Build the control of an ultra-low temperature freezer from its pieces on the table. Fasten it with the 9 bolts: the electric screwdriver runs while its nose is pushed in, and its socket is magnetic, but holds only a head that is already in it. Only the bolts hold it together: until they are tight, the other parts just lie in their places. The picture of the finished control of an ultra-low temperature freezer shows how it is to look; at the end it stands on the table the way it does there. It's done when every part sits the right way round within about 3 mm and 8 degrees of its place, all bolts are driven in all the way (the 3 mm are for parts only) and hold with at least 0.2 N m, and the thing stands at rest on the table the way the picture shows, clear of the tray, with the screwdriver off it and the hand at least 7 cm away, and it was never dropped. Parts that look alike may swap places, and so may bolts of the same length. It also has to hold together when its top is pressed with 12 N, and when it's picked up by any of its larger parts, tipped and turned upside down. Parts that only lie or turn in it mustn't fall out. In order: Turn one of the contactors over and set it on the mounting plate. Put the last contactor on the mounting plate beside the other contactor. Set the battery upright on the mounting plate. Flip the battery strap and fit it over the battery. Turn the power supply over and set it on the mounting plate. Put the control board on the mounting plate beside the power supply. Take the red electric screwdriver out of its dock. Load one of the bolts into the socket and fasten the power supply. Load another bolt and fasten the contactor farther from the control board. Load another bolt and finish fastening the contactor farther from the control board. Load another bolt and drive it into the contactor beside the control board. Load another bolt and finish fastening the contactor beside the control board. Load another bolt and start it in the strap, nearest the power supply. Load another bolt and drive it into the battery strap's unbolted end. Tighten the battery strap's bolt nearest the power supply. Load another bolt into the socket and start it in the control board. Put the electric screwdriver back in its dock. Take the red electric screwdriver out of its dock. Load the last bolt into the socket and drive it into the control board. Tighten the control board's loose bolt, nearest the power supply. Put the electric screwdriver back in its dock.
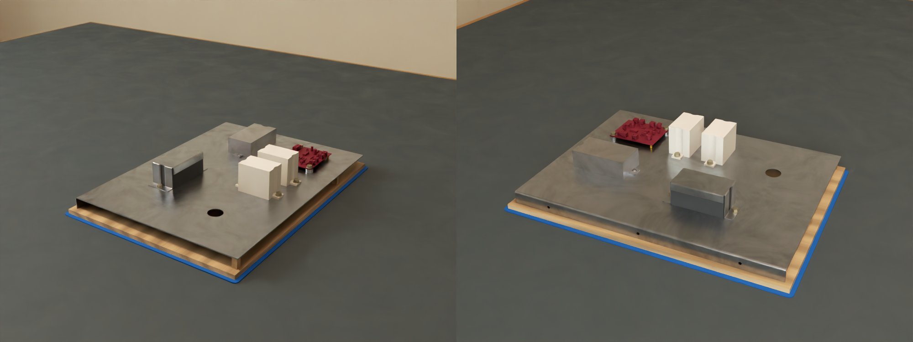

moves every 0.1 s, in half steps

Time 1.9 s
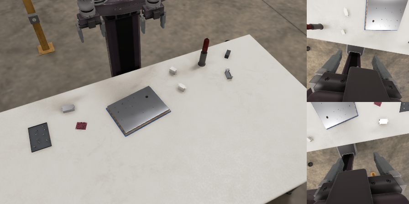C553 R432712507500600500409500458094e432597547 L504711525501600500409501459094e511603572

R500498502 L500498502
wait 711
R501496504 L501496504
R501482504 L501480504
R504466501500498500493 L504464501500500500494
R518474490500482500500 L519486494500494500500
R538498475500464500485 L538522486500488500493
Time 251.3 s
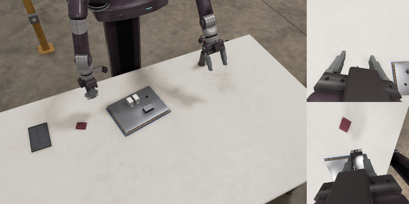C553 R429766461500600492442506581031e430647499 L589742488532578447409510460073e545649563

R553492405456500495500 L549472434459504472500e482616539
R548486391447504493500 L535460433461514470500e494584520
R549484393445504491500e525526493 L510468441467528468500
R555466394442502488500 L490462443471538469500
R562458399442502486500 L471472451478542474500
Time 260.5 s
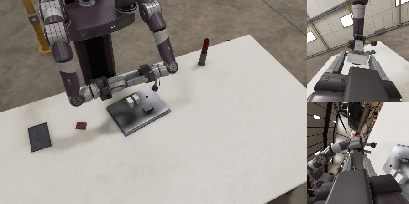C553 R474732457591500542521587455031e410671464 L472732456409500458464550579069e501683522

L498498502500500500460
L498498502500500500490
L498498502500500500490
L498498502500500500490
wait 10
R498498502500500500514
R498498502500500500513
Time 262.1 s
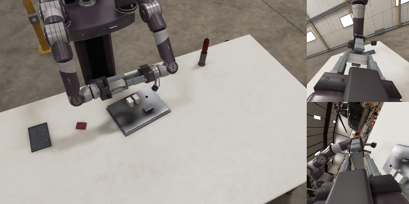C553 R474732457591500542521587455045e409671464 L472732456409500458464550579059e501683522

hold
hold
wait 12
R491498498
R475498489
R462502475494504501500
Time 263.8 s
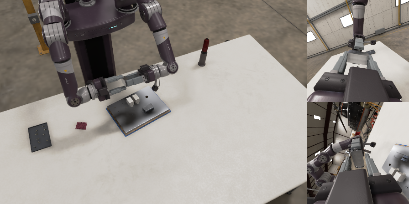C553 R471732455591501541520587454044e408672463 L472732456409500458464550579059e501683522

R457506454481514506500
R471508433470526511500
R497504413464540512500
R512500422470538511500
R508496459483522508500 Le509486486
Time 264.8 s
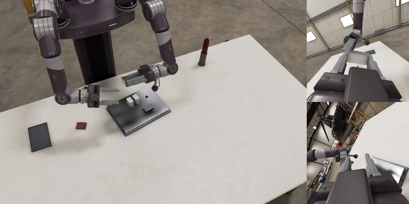C553 R467733436598517513496572431044e401665463 L472731456409499458464550578059e505677516

R500494502 Le514484479
R500496471492516502500e497496507 L511504506502498498500
R498488427485538505500 L530506506503496495500
R489482404481550508500 L535514484510484492500
R480478400484554510500 L532524448519470486500
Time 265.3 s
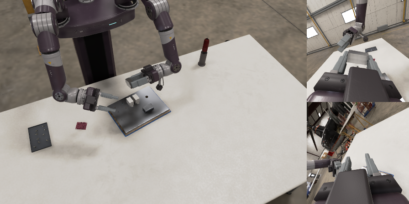C553 R466731420596521484474564428044e401661464 L478735453413506451460548578059e509674515

R469484402488556511500 L534526429522458487500
R459484405492556510500 L545514423521452491500
R446486413496556509500 L556506429518448496500
R438490421498556511500 L562500435515446501500
R429492429503556512500 L566496445513446505500
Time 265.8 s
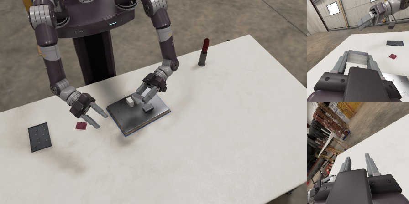C553 R452729396574528439436557448044e400654466 L491738433442520421430538561059e506670514

R421496439507556513500 L569498452512446510500
R410502454511556514500 L573498460513446512500
R403512470516556515500 L577500467514446515500
R399522497525552521500 L579500477512446518500
R400534530535544529500 L579504485512446520500
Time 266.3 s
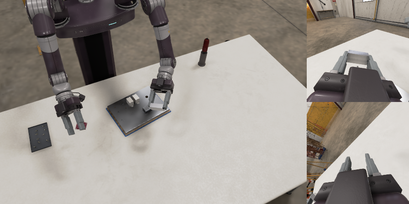C553 R427732389533548419413549494044e399646470 L512739423482527405405521524059e504667513

R420538564543524538500 L575508496513446522500
R444540592546500543500e495458536 L572510503513446524500
R460534607546482543500 L566516512514446528500
R467528612545472539500 L560522522515446532500
R474516596537474531500 L542520526515452530500
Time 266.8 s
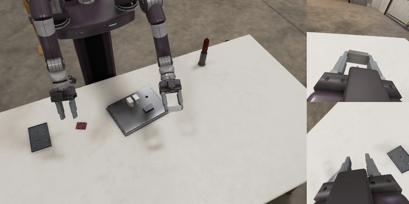C553 R414742414514584447401515498044e398634479 L530744425519540410403496477059e501664513

R481510572529480522500 L522524528514464526500
R484506559524482517500 L512524526513472522500
R483504555520484516500 L511522524512474520500
R480502568524480515500 L495532536522474526500
R475498593534472517500 L465552557537474537500
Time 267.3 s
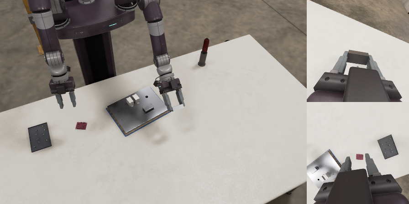C553 R410743431507595469402502482044e397629483 L531752433530561426415482451059e498661513

R474492608539468518500 L438560573546478543500
R472488608538468516500 L424552582550486540500
R478490587532474514500 L429538577546492531500
R487492554520484508500 L445524559536494523500e489478488
R493496532513492503500e499498504 L459514546528496516500
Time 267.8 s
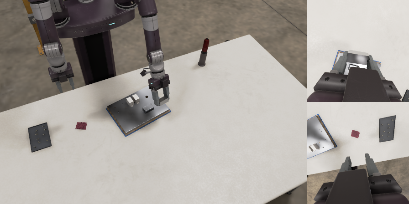C553 R405741452501600496408499461044e396623487 L516763452515590459427482434059e494654512

R493498524511494502500 L465512544525496513500e495484487
R493496522509494502500e498502509 L457510558530494514500
L445500577539492518500
L433506586543494519500
R501496504 L426508553538500514500
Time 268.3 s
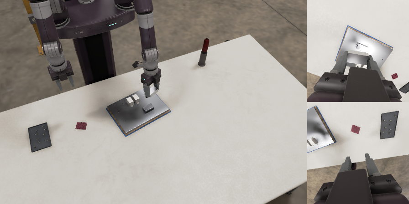C553 R404741455500600500409500458044e396623489 L502766469504599491433495426059e490649511

L421522513529508510500
R500500500 L424534469513516505500
L427540444502520502500
L425544436500520500500
L427542438498520500500
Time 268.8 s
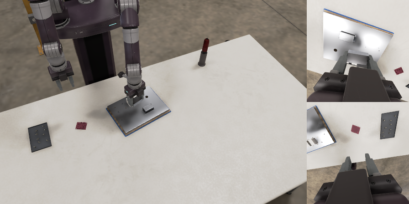C553 R404741455500600500409500458044e396623489 L481776459501600502422502437059e478662502

L434542441496520501500
L449542452496516501500e468566476
L469544470498510500500
L486546485
L495544497496502501500
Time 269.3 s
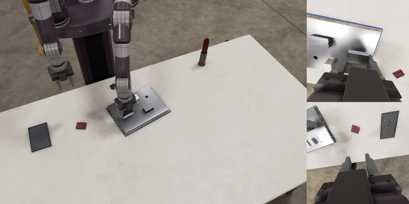C553 R404741455500600501409500458044e396622488 L472788450501600501417502445059e471679498

L500532500
L500514502
hold
L500498502
hold
hold
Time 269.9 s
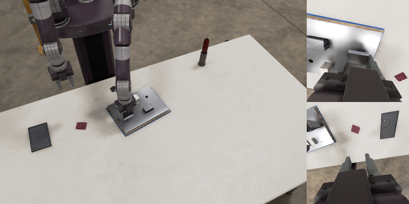C553 R404741455500600501409500458044e396622488 L472792450501600500416501445059e471683498

hold
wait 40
L500500502
L500504502
L500508502
L501506504
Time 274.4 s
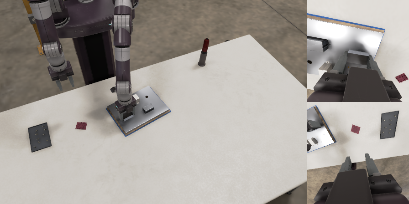C553 R404741455500600501409500458044e396622488 L472793450501600500416501445059e471685498

L500502502
L500500502
L500502502
hold
L500500502500498500500
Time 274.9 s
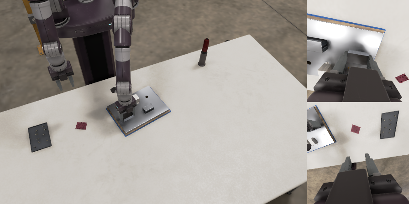C553 R404741455500600501409500458044e396622488 L472794450501600500417500445059e471686498

hold
hold
L500500502500500500500
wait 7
L500500502500500500514
L500500502500500500511
hold
hold
hold
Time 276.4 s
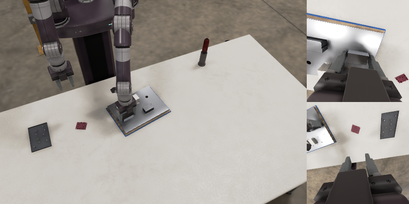C553 R404741455500600501409500458044e396622488 L472794450500600500417500445070e471686498

hold
L501494504
L501482504
L501470504
L500466502
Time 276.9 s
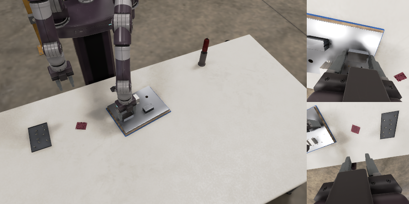C553 R404741455500600501409500458044e396622488 L472791450500600500417500445070e471683498

L500472502
hold
hold
hold
hold
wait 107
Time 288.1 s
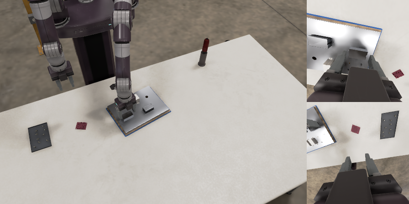C553 R404741455500600501409500458044e396622488 L472788450500600500417500445070e471679498

R501494504 L500494502
R501476504 L500476502
R502466502500496500503 L504456507500500500503
R506494490500476500500 L516440525500502500500
R511534477500456500505 L532432544500504500495
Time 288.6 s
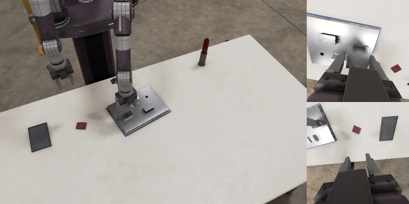C553 R405739453500600501415501447052e396621490 L474778453500600499416500445073e472670499

R516572470500444500500 L548436559500504500500
R518594468498440500503 L556446572502506500493
R516602470498438500500 L560450579502506500500
R514602472498438500504 L559450583502506500500
R514602472498440498500 L559450583504506499500
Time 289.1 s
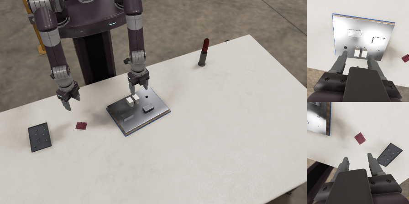C553 R409765445499600502456501410059e401641474 L489763472500600499413500450064e481648508

R515602474498442498500 L559452581504506499496
R513594477498448498500 L561452581502506500500
R512582479496456499500 L561450581502506500500
R507568486496472499500 L561450583502506500500
R503554493498488500505 L562450581502506500496
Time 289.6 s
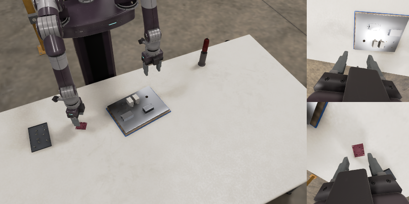C553 R412788439500600501493501400061e404664465 L506750493500600499411499455056e492632522

R502544498498496500500 L560452579504506499500
R502538500498498498497 L554458572504506499500
R500522502 L543468558502506500500
R498506502 L529476541
L515486523
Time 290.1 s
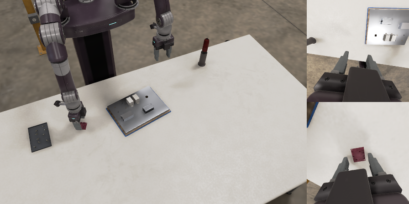C553 R412794439500600501494501400061e404672464 L517741507500600499409500459056e498623535

hold
hold
hold
hold
hold
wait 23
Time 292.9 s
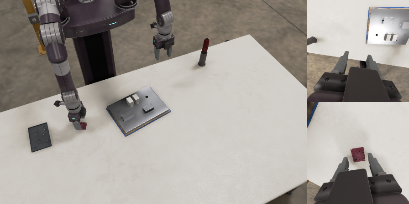C553 R412794439500600500494500400061e404672464 L518741508500600500409500459056e498623536

R500504500
R500514500
R500518502498502502500
R500518502
R500512500
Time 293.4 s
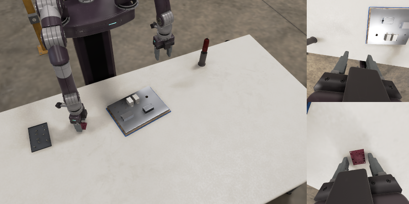C553 R412798438499600500493500400061e405676464 L518741508500600500409500459056e498623536

R498508500
hold
hold
R500498502500500498460
R500498502500500500460
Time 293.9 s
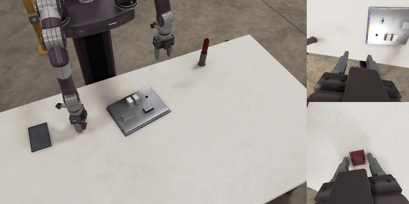C553 R412799438500600500493500400043e405677463 L518741508500600500409500459056e498623536

R498498502500500500460
R498498502500500500490
R498498502500500500490
R500498502500500500490
hold
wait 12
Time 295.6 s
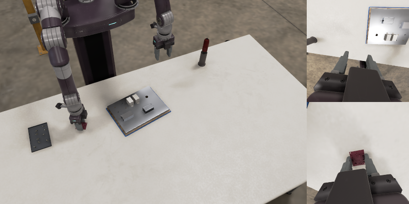C553 R412799438499600500493500400040e405677464 L518741508500600500409500459056e498623536

R498492500
R498474500
R505456505500508500500
R519444512500528500500
R533446521502548500500
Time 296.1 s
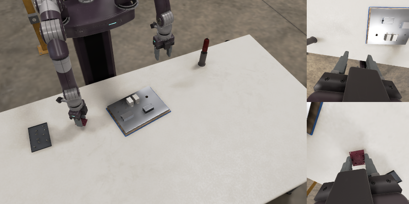C553 R415790440499600499479499402040e406669465 L518741508500600500409500459056e498623536

R547466529502568500500 L500498502
R556486533502582500500
R559492534502586500500
R559492536500586498500
R559492536500586498500
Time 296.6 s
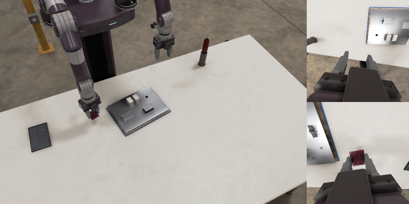C553 R430786448499600500417500444040e417664471 L518741508500600500409500459056e498623536

R559490536502588498500
R559490534502588500500
R559492534502586500500
R559492534502586498500
R559492534500586498500
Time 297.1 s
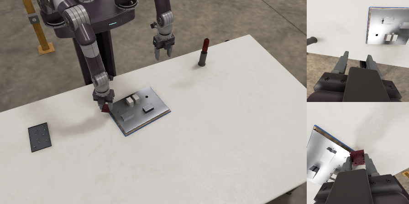C553 R446784457500600501403500522040e428662478 L518741508500600500409500459056e498623536

R559492534500586500500
R556492533502584500500
R551494530502580498500
R542504526500566498500
R528524516500542498500
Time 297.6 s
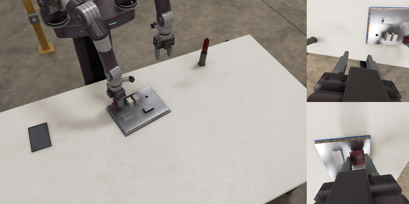C553 R460784464500600501440500580040e437663485 L518741508500600500409500459056e498623536

R512536510500520498500
R503538503500508498500
R498530500
R498516500500500500500
hold
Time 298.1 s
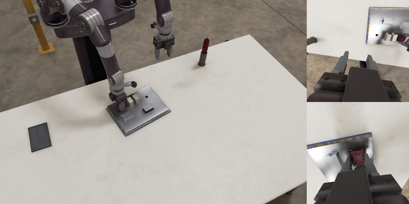C553 R462792465501600501445500583040e439671485 L518741508500600500409500459056e498623536

hold
hold
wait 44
R498502500
R498506500
R498506500
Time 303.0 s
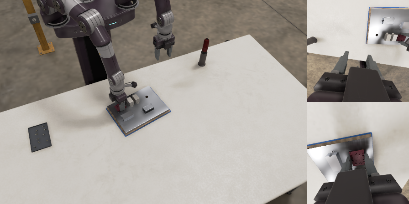C553 R462793465501600501444500583040e439672485 L518741508500600500409500459056e498623536

R498504500
hold
hold
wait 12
R498500502
R498502502
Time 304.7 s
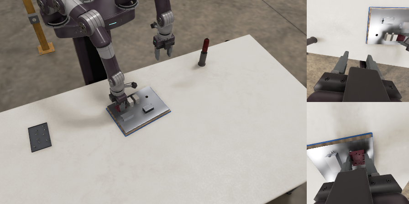C553 R462794465501600501445500583040e439673485 L518741508500600500409500459056e498623536

R498502500
hold
hold
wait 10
R498500500500500498514
R498500500500500498512
